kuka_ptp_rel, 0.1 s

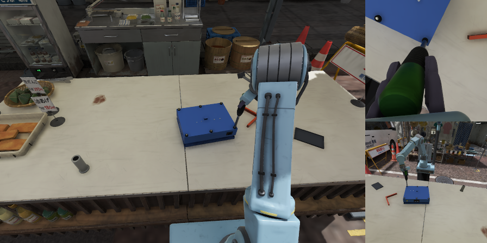R joints 5 40 -23 87 25 64 70, 639 -144 258, 24 24 -94, 71 -70 0, 30. Torso joints 553. Base. Camera 21 180 782, 69 -4 -72, -6 -100 0

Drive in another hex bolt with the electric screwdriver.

PTP_REL {A1 -0.06, A2 -0.03, A3 -0.10, A4 -0.11, A5 -0.09, A6 0.20, A7 0.01}
GRIP(0.1)
SET_torso({t1 -3.6})
